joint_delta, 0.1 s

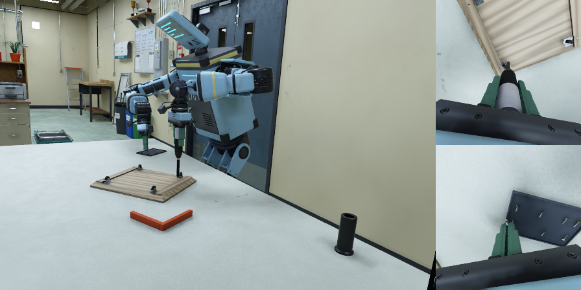R joints 87 33 -95 115 -114 70 119, 364 -62 42, -2 22 -98, -56 -81 -17, 2. L joints 115 77 -102 116 86 -81 39, 407 403 166, -1 1 -100, 0 -100 -1, 31. Torso joints 448. Base. Camera 966 1506 419, -55 -81 -20, -83 55 6

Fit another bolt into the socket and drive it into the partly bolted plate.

R498509507473542414297499 L493502495499495513498469 B500500500
